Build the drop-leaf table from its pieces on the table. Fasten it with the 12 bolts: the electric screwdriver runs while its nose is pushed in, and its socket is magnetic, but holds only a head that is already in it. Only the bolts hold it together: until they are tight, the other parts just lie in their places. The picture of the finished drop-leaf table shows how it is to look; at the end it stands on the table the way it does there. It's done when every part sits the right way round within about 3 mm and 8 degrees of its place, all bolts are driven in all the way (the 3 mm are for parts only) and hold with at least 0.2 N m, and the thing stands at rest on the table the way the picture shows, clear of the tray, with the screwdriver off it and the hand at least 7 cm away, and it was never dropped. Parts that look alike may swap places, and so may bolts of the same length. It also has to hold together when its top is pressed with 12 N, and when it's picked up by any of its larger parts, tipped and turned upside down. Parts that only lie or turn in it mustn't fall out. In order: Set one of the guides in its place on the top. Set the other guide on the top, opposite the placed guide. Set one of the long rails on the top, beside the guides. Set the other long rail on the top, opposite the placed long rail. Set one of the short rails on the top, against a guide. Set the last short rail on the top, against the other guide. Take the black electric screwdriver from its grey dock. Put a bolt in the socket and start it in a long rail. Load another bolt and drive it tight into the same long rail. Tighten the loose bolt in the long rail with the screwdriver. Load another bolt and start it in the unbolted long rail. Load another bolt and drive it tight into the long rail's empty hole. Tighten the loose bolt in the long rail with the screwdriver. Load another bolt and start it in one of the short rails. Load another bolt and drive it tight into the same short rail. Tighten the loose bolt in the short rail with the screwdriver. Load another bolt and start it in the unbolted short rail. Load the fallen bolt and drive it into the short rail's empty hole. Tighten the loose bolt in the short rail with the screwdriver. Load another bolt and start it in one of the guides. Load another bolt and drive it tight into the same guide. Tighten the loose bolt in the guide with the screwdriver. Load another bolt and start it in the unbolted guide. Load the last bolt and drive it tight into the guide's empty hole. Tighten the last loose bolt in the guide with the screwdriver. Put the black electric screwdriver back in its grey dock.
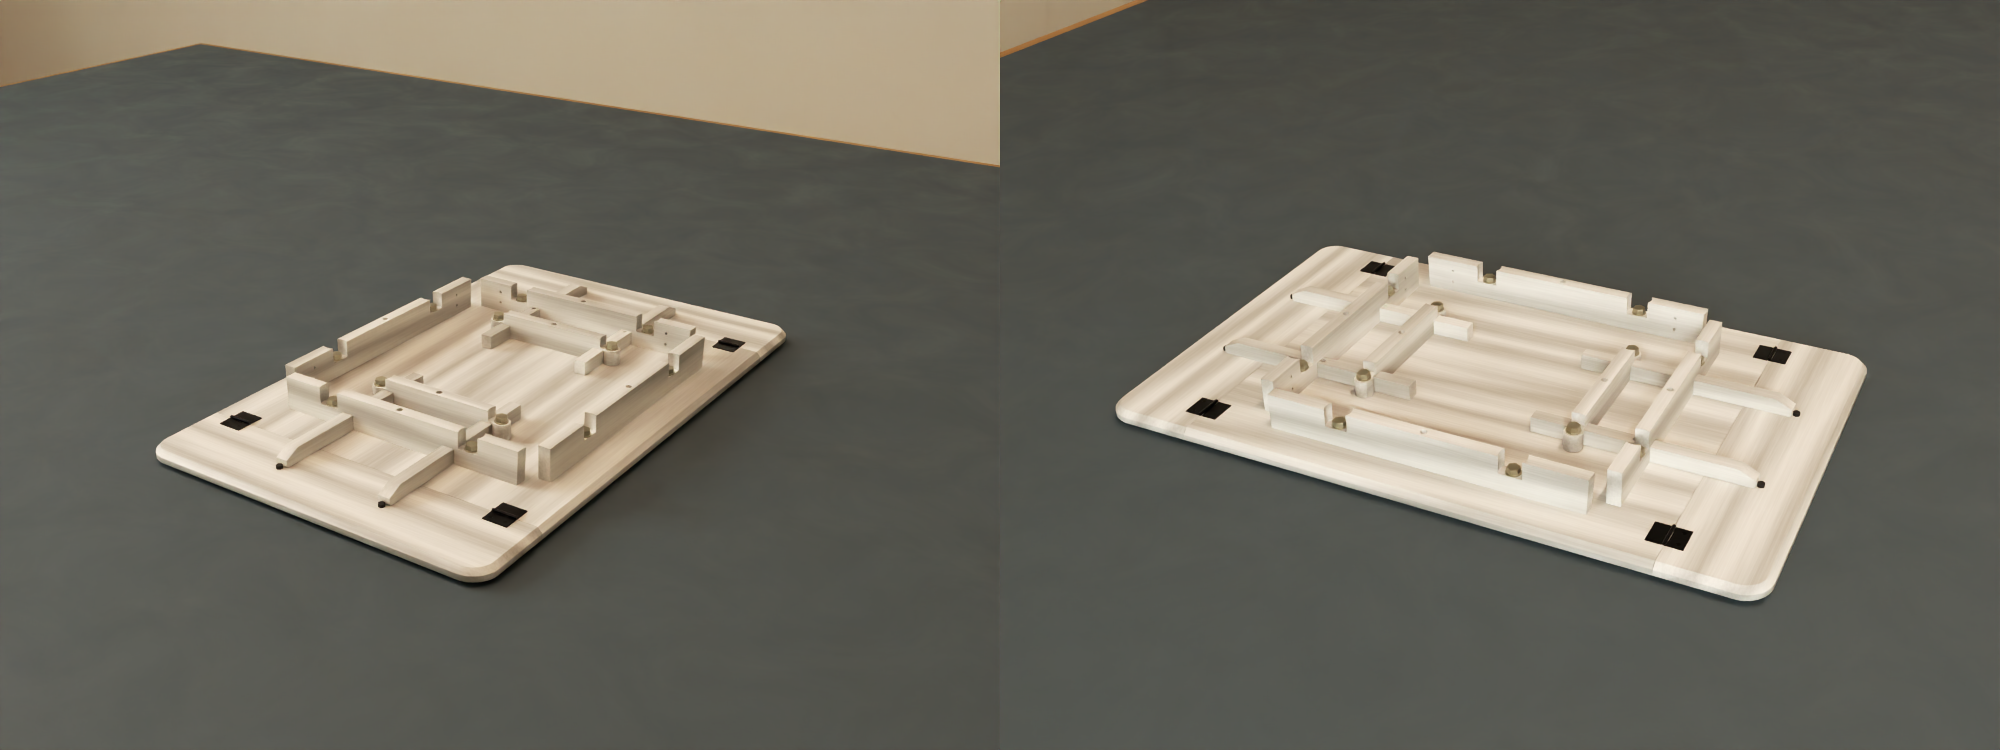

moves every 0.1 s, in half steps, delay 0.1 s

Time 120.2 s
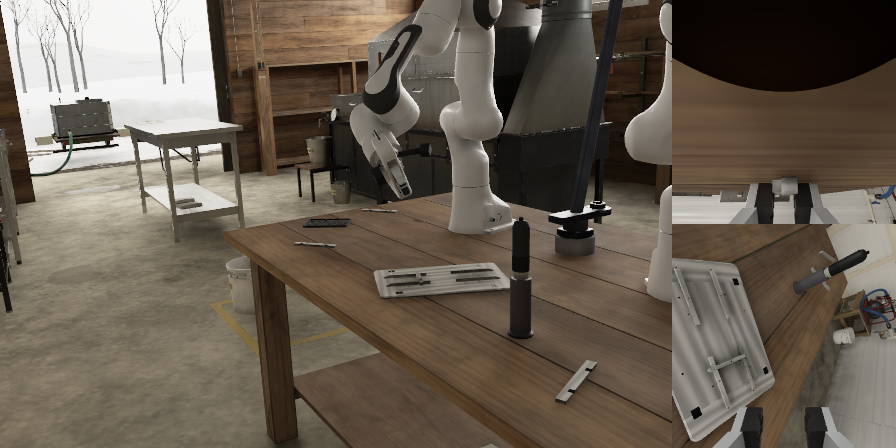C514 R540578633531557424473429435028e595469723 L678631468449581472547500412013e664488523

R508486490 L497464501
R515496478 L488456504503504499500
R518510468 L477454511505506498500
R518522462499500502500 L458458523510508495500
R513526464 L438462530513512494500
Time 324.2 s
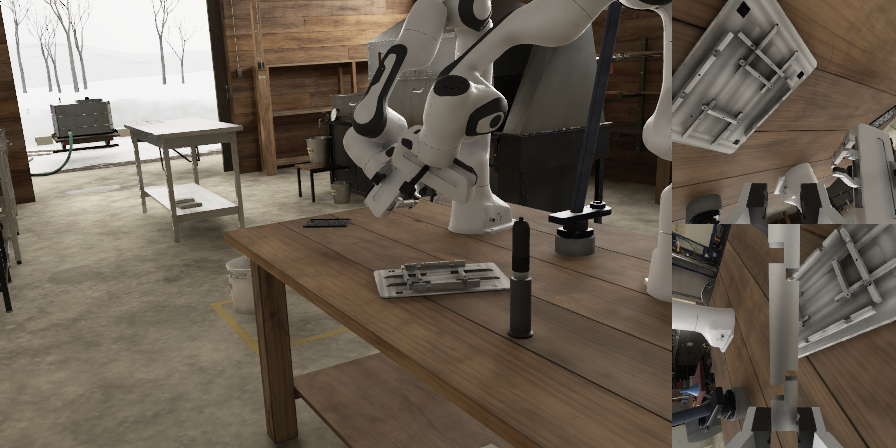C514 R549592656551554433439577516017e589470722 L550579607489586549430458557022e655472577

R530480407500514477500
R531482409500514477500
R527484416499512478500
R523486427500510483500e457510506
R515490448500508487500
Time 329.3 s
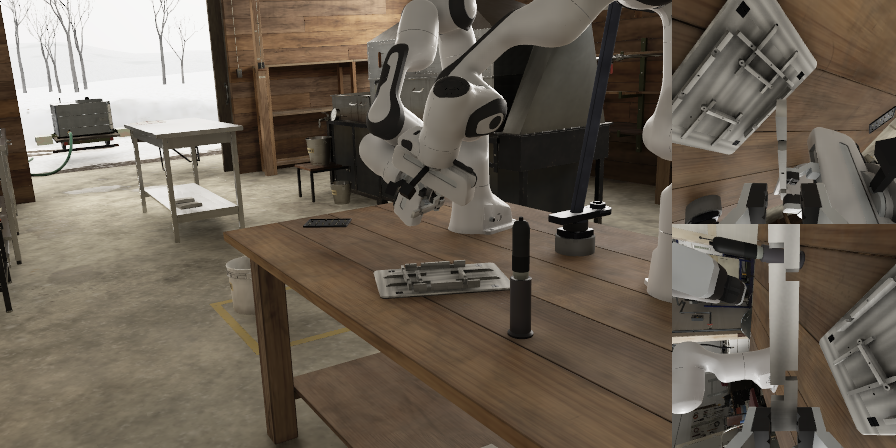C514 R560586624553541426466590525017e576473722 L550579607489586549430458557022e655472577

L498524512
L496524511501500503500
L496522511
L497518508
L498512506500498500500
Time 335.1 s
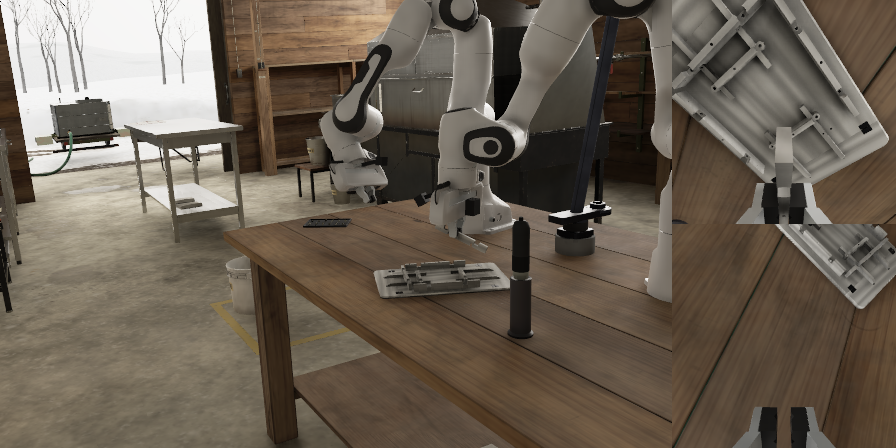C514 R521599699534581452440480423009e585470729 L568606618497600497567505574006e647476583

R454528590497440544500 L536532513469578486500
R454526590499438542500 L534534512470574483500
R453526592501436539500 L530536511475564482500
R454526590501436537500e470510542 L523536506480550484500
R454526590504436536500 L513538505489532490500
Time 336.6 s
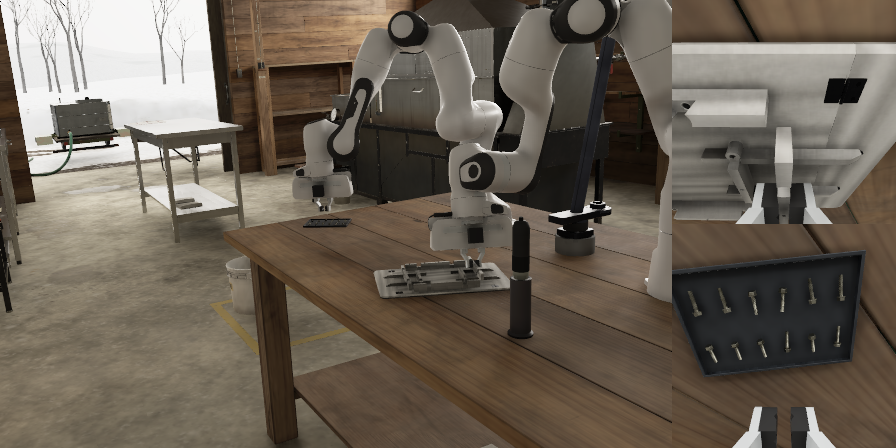C514 R485620769503600497597496475009e561483762 L579626621499595468600501502006e633485591

R489536517505486504500
R494528504501496503500
R498518499
R498508499
hold
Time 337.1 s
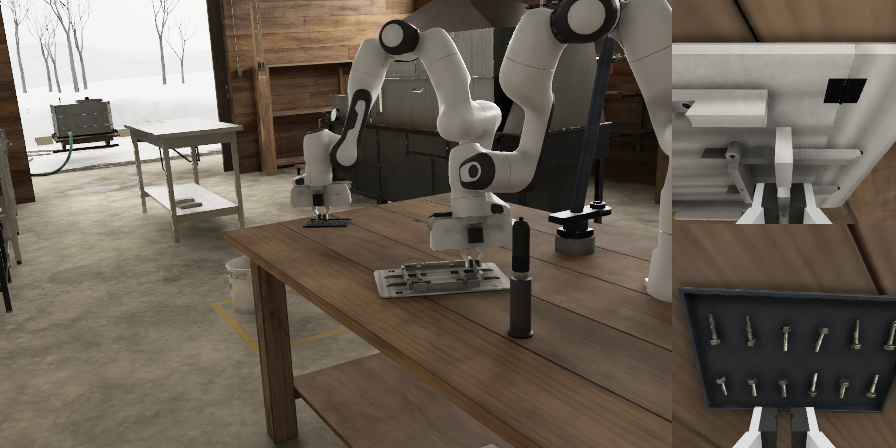C514 R483627773501600500599499485009e556488766 L579626621499595468600501502006e633485591

hold
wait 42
L500502500
L499504502501500498500
L501508503501500496500
L499508502
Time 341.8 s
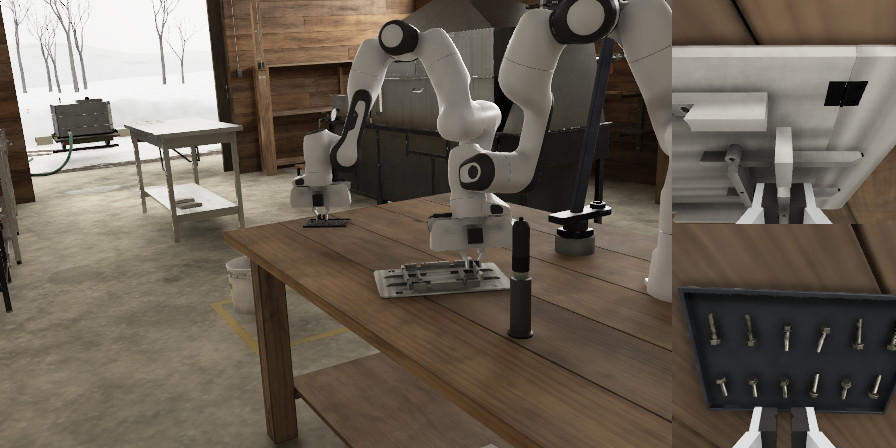C514 R483627773501600500599499485009e555489766 L579627621500595468600500502006e633486591

L500508500
L500506500
L500506500
L500506500
L502506501
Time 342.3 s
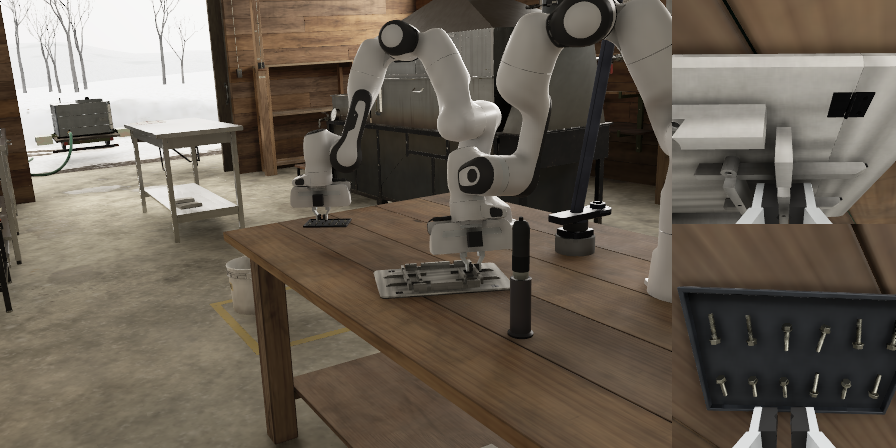C514 R483627773501600500599499485009e556489766 L579629621501595469600500502006e631487591

L502506501
L500506500
L500500500
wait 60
L500500500500500500515
L500500500500500500511
hold
hold
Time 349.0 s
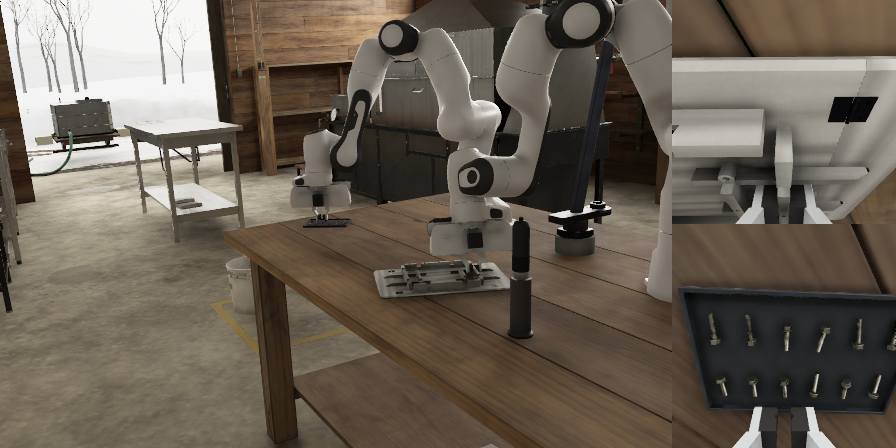C514 R483627773501600500599499485009e555489766 L579629621501595469600500502007e631487591

hold
hold
L500496500
L500490500
L500480500
L500468500
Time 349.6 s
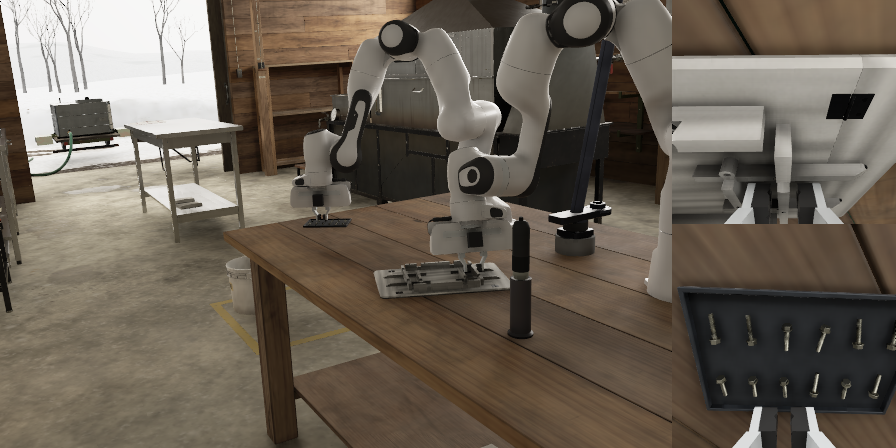C514 R483627773501600500599499485009e555489766 L579629621501595469600500502017e631487591

L500456494501496503539
L502448484501490503500
L502444465503482503500
L501442445504474506500
L500442430507466509500
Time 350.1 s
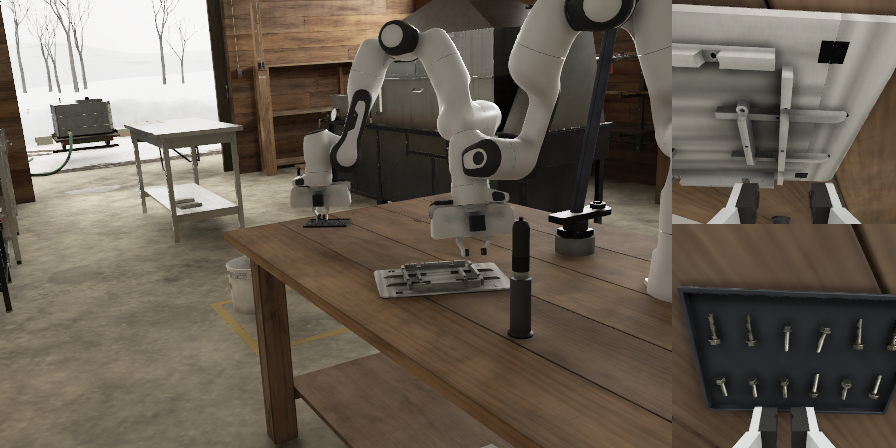C514 R483627773501600500599499485009e556489766 L579617617501595470600502509041e641480587

L503442422507462511500
L503440418507458511500
L501438417507458509500
L501436415507456509500
L503436416507454509500
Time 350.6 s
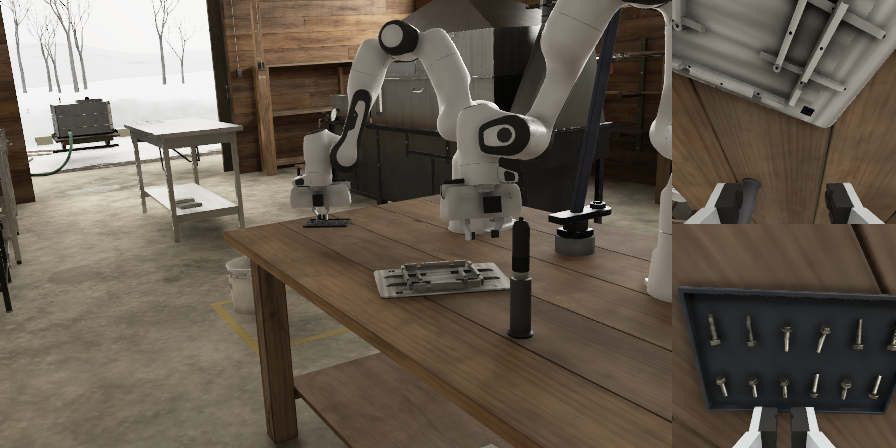C514 R483627773501600500599499485009e556489766 L580601597501597477590509543056e660471580

L503436418507454509500
L503438418508454507500
L503438416508454507500
L504442414508452507500
L504444414509450505500
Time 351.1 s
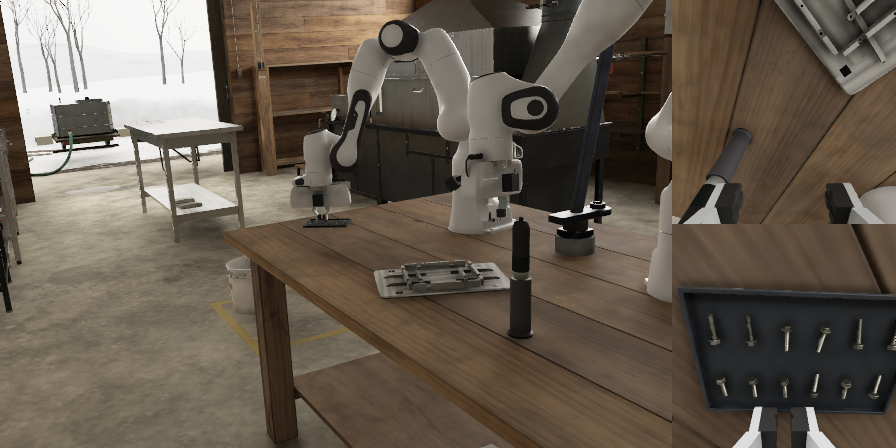C514 R483627773501600500599499485009e555489766 L581584575501599485563511577056e679468576

L504446414507450505500
L507450413508448503500
L508456409509448503500
L508464409508450503500
L507470417508452501500
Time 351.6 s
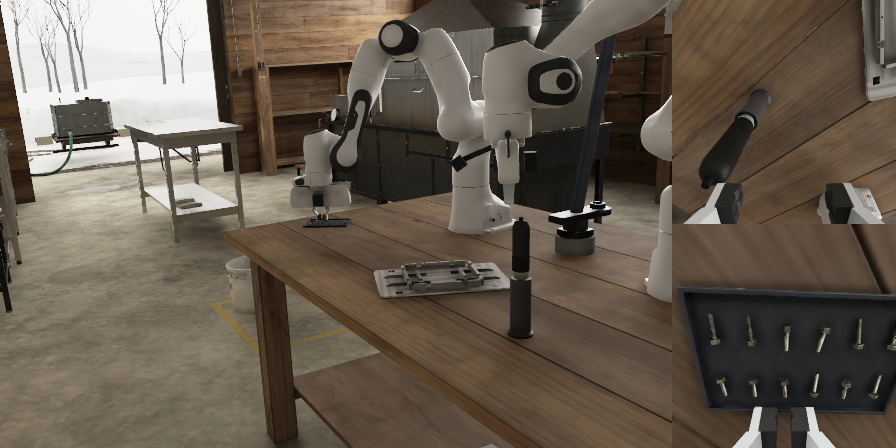C514 R483627773501600500599499485009e556489766 L582570552501600494520505598056e688468575

L507480434506462500500
L504488455504474501500
L503494475500486500500
hold
hold
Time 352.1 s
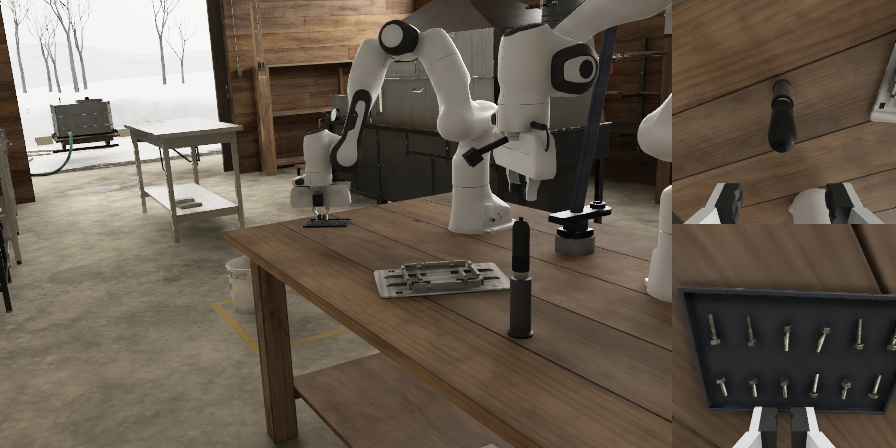C514 R483627773501600500599499485009e555489766 L584565536500600500489500599056e688468574

hold
hold
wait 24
L498504499
L498508499
L497518501
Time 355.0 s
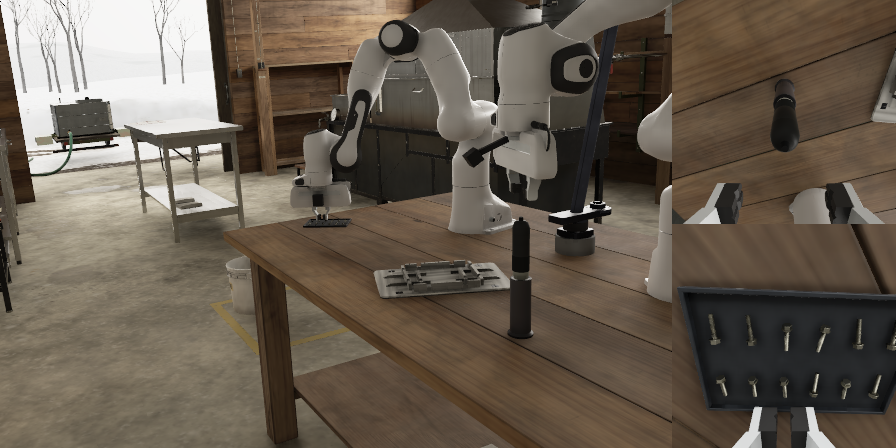C514 R483627773501600500599499485009e555489766 L584566536501600499489501599056e687468574

L497528503
L495538502500502500500
L496542500
L496544500
L497540501
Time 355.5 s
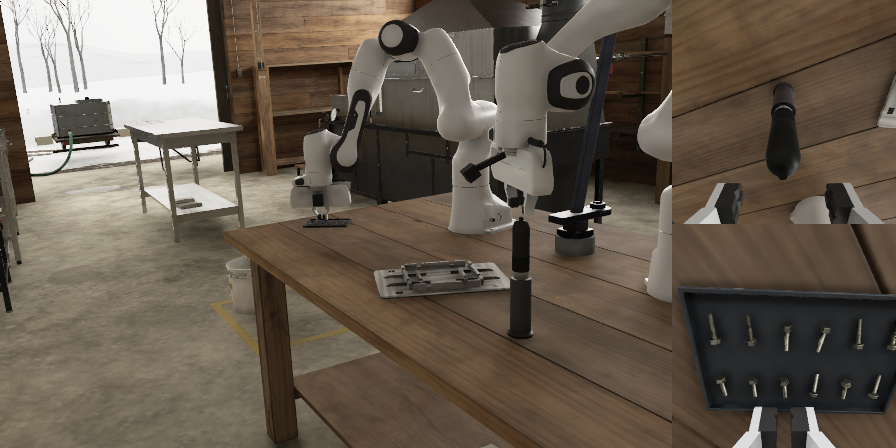C514 R483627773501600500599499485009e555489766 L583573536501600500490501599056e682468573

L498536499
L500532500500500500500
L500528500
L502526501
L500520500
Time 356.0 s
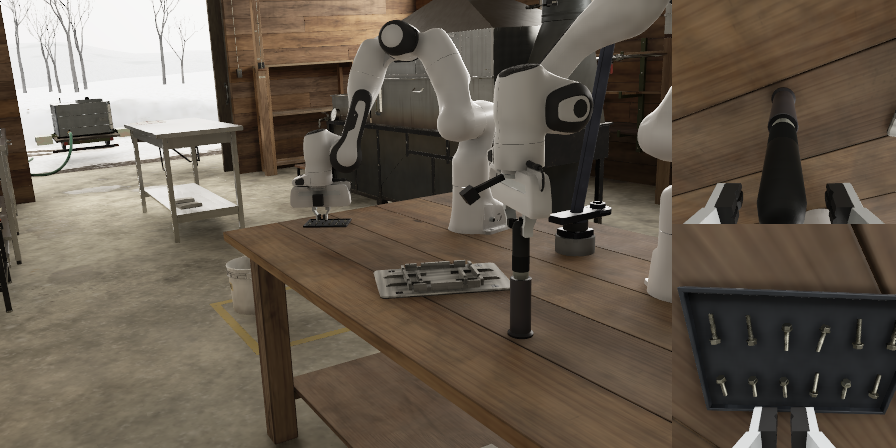C514 R483627773501600500599499485009e556489766 L582583537501600500490501599056e676468571

L500514500
L500506500
L500502500
hold
L500500500500500500460
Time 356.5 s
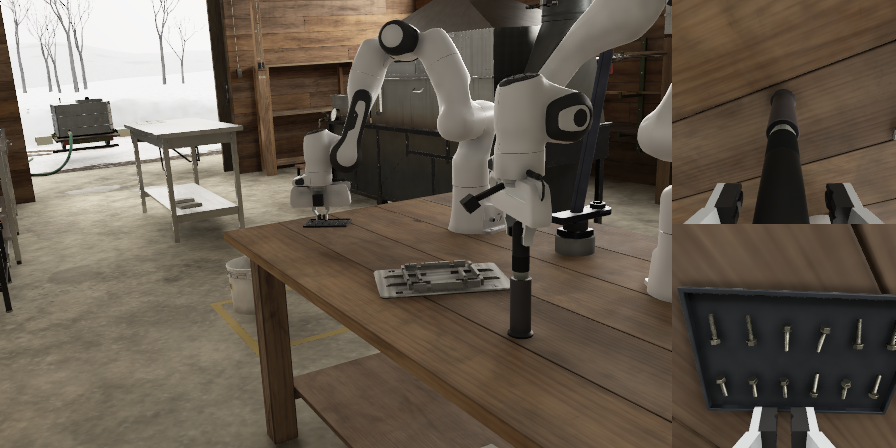C514 R483627773501600500599499485009e556489766 L582586537501600500490501599056e673468570

L500500500500500500460
L500500500500500500460
L500500500500500500464
hold
hold
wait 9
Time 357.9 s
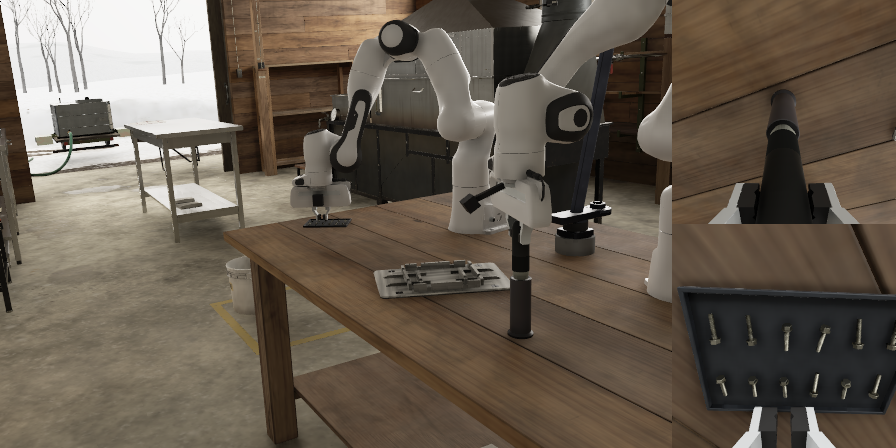C514 R483627773501600500599499485009e555489766 L582586537501600499490501599032e673468570

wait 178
R500506500500496500500
R500510500500494500500
R501514498500494500500
R500512500500494500500
R502512501500492500500
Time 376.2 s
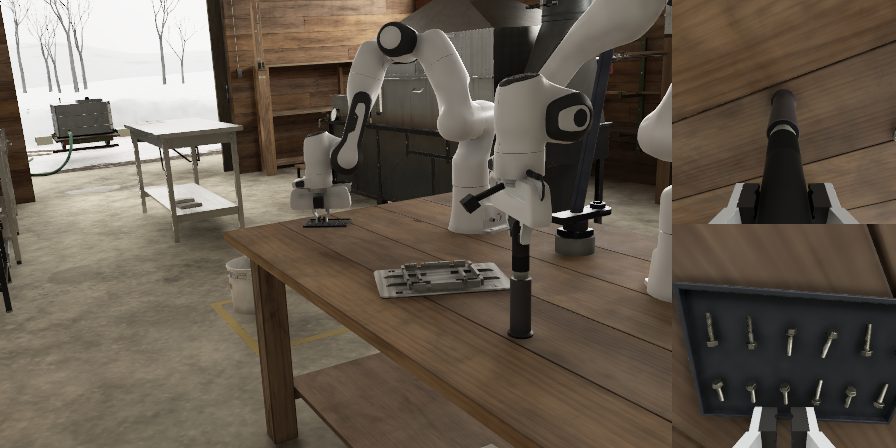C514 R483629772501600500599499488009e554490767 L582586537501600499490501599032e673468570

R502510501
hold
R500504500
R498504499
R500506500
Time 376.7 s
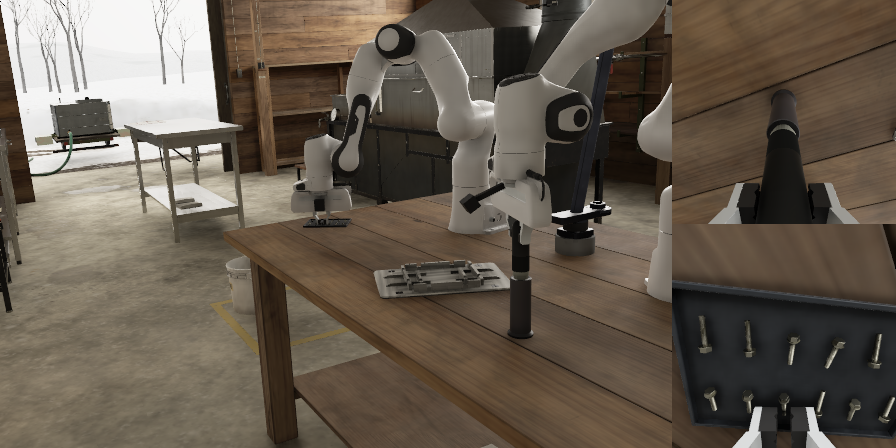C514 R483631773501600500600499491009e553491768 L582586537501600499490501599032e673468570

hold
hold
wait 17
R500500500500498500491
hold
hold
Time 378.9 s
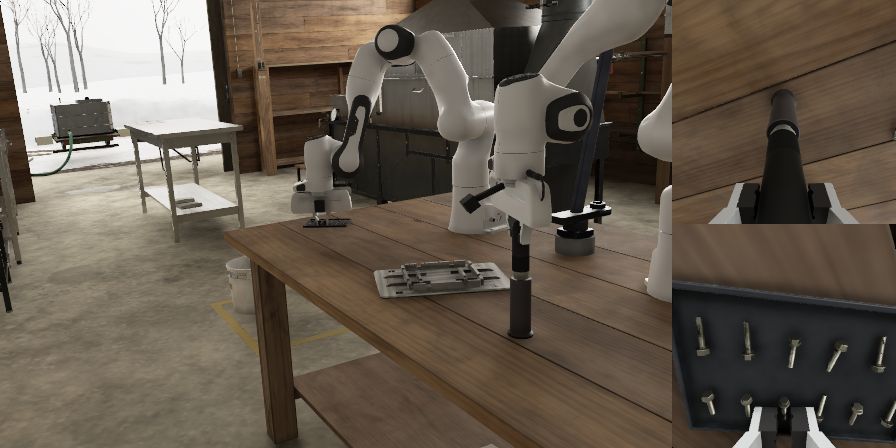C514 R483632773501600500600499492008e553492768 L582586537501600499490501599032e673468570

hold
hold
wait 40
R500494500 L500496500
R500486500 L500490500
R499472497500502500500 L501478498
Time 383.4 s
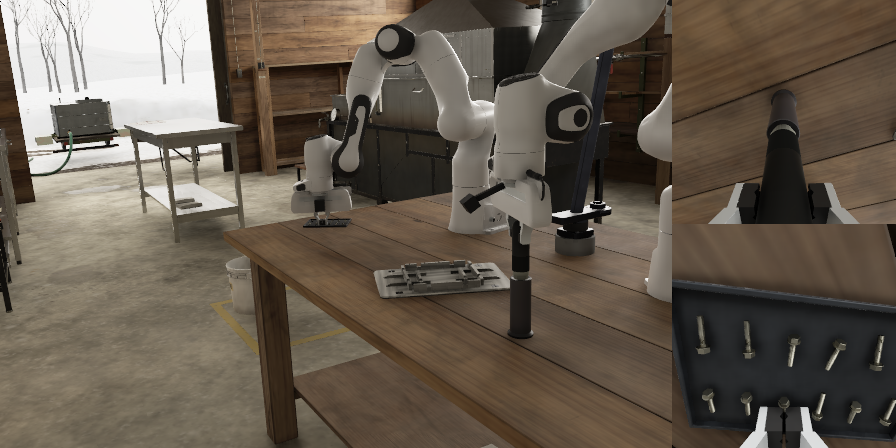C514 R483631772501600500600499492002e553491768 L583586537501600499490501599032e673468570

R502462494500506500500 L499464497
R506454483500518496500 L499446497
R514452469496532492500 L498432499
R521454448494550487500 L498418499
R529456432492566482500 L500412500
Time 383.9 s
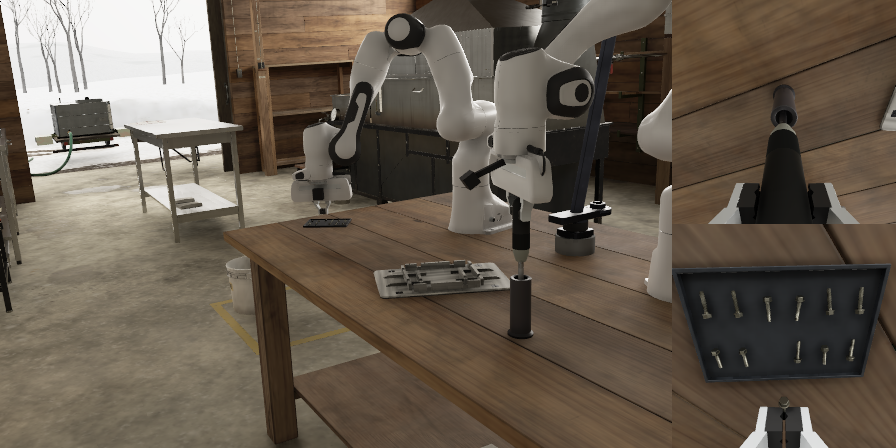C514 R485620768504600498596496474002e559484763 L582573536501600500490501599032e681468572

R536458420489574479500 L500408500
R541458417487578478500 L499410504
R545462414486578475500 L495420513
R547464413484576473500 L490434526
R547466413483574470500 L480456548
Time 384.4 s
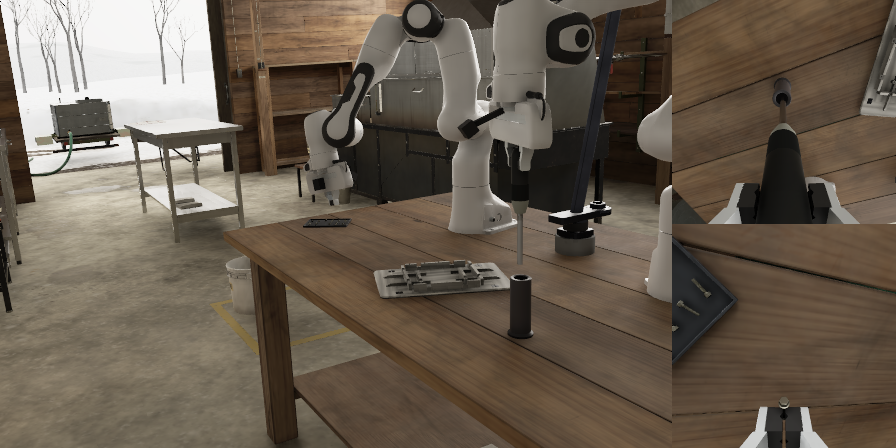C514 R496610746516597480554475419002e568476750 L582551538501600500489500599032e691468576

R548470411479574469500 L473474567
R549476409476572466500 L468492582
R548478411476568461500 L465498589
R548482411473566458500 L465502594
R547486408472564455500 L465500594
